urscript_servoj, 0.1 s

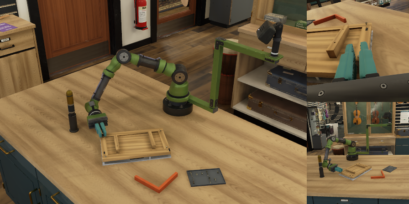R joints 44 65 19 85 40 90 8, 497 -39 54, 39 91 -13, 92 -39 1, 12. Camera 1329 1145 1051, -61 -61 -50, -71 70 0
servoj([0.7602, 1.1373, 0.3374, 1.4881, 0.6958, 1.5708, 0.1317])
rq_move(222)

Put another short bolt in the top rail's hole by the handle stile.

servoj([0.7657, 1.1147, 0.3379, 1.4988, 0.6926, 1.5790, 0.1392])
